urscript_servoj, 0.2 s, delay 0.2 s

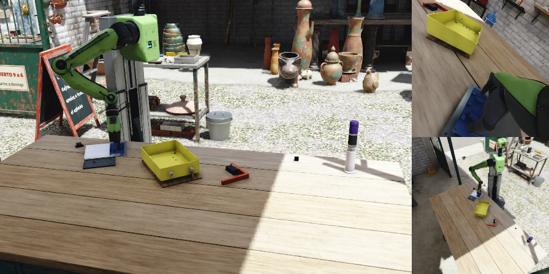R joints -52 58 123 -57 94, 227 -396 801, -7 7 -99, 72 -68 -10, 47, tips 15 4 124, 15 89 126, 6 43 74, -10 40 66. Torso joints 757. Base. Camera 1761 -1699 1590, -56 74 -37, 80 59 -3
servoj([-0.9146, 1.0143, 2.1400, -1.0035, 1.6492])
rq_move(131)
set_thumb([0.015, 0.004, 0.124])
set_index([0.015, 0.089, 0.126])
set_middle([0.006, 0.043, 0.074])
set_ring([-0.010, 0.040, 0.066])
set_torso([0.757])
set_base([0.000, 0.000, 0.0000])

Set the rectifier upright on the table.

servoj([-0.9989, 1.1738, 2.2074, -1.0333, 1.8221])
set_thumb([0.015, 0.005, 0.124])
set_index([0.014, 0.090, 0.126])
set_middle([0.006, 0.044, 0.073])
set_base([0.000, 0.000, -0.0003])
